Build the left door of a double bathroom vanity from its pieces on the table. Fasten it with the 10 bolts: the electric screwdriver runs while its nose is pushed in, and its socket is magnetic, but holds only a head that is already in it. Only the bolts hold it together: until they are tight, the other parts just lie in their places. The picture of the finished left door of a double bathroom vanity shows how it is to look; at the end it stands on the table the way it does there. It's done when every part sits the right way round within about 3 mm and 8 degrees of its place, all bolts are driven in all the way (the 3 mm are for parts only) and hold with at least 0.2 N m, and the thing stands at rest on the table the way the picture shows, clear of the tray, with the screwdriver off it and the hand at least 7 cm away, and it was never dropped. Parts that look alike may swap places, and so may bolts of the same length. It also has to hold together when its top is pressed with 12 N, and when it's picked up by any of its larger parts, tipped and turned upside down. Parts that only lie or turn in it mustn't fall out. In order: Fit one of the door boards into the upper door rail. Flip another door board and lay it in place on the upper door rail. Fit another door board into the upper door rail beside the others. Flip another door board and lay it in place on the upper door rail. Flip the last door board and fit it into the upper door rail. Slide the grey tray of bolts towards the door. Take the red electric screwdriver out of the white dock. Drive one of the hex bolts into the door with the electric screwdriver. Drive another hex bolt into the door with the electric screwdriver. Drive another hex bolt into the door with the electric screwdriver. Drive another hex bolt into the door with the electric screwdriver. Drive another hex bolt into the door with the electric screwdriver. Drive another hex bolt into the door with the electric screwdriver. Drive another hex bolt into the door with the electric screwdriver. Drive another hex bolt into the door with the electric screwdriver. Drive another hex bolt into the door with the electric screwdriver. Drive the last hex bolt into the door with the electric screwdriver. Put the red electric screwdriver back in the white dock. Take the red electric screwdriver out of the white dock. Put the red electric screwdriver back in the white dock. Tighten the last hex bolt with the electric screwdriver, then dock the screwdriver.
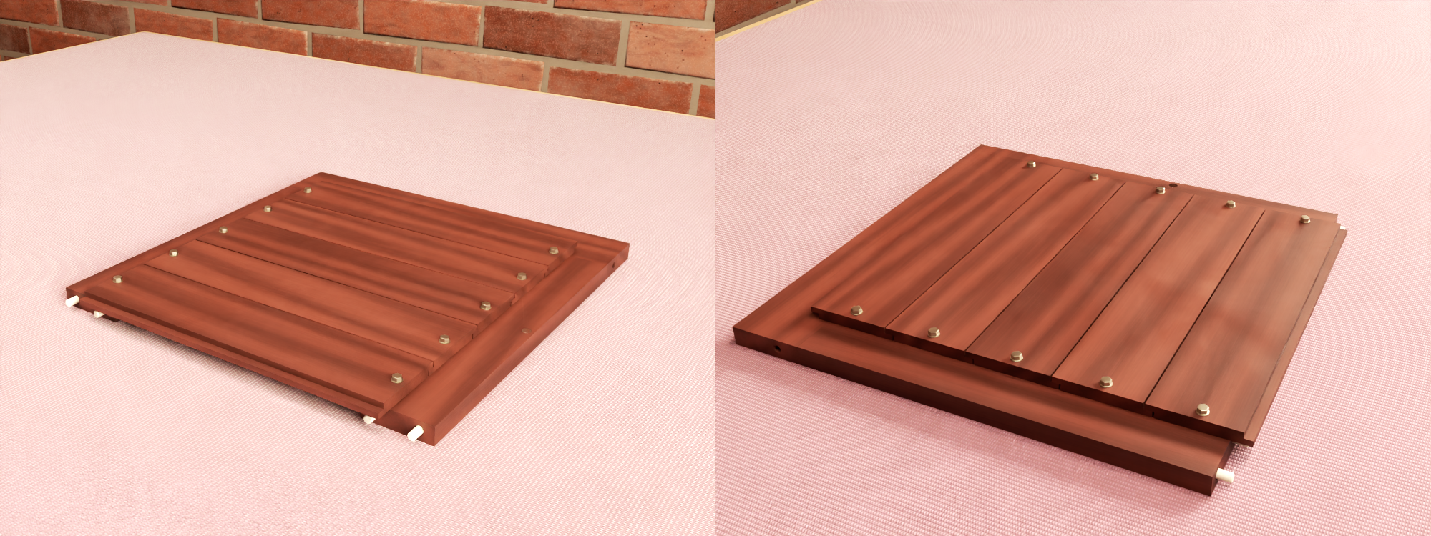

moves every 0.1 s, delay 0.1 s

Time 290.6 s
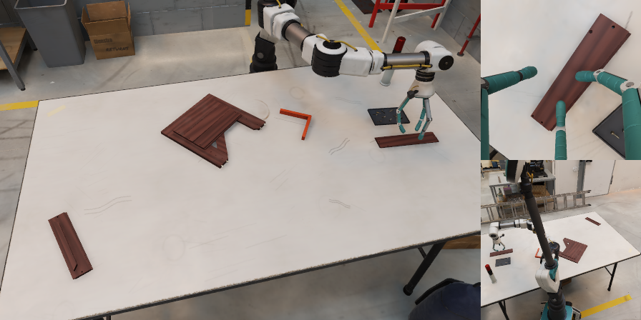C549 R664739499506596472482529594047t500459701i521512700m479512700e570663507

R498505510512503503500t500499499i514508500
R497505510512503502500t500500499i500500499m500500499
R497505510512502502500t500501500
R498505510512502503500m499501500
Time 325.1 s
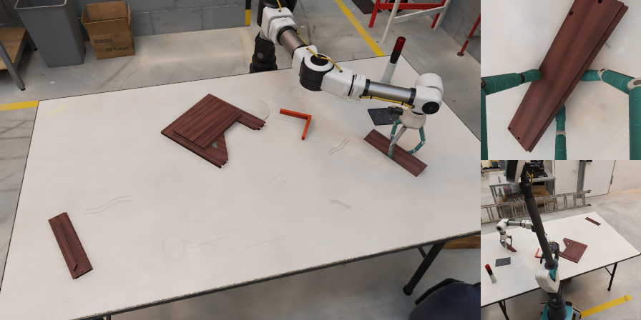C549 R648751484497600499579503561059t500461698i530517698m470517698e561674503

R494498498t500509499i492495499m508495499
R493498497500500499500t500508499
R492497496501500498500t500508499i495497499m504497499
R491497495503500496500t500507500i496498500m504498500
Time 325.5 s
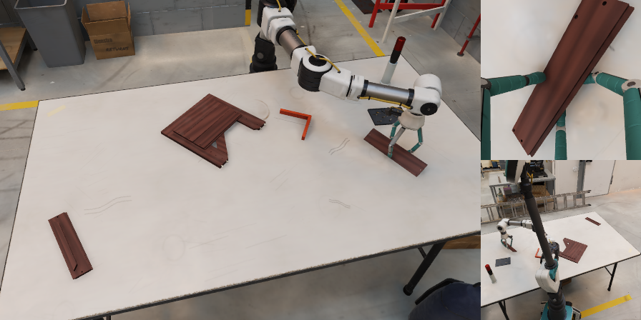C549 R647751483498600499579502561041t500470698i522512698m478513698e560674502

R491497495505500494500i496498500m504498500
R491497494506500492500t500505500i496498500m504498500
R490497493507500491500t500505500i496497500m504497500
R489497493509500489500t500505500i496497500m504497500
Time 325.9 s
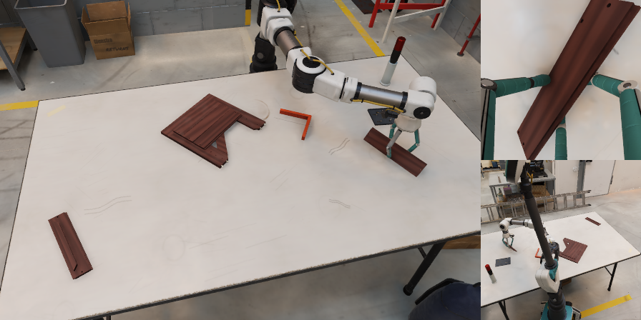C549 R644751481504600504579494561027t500478698i516510697m483510697e552675500

R488497493511500487500t500505499i495497499m505497499
R488497492512500486500t500506499i494497499m506496499
R488496492512500485500t500505499i495497498m506497498
R489496492512500485500t500501500i499500500m501499500
